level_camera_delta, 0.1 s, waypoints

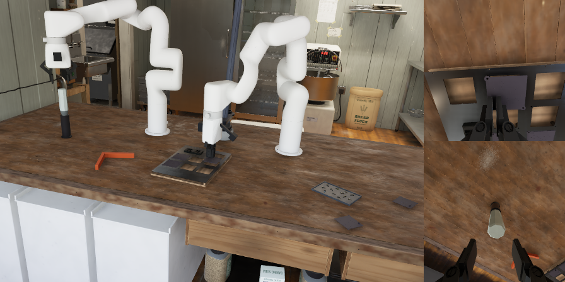R -658 324 1582, 0 100 0, 94 0 34, 56. L 24 547 1352, 0 100 0, -41 0 -91, 5. Camera 604, 2 35 94, 100 -5 0

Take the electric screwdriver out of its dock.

R501518505500515500500 L499508500501499500495
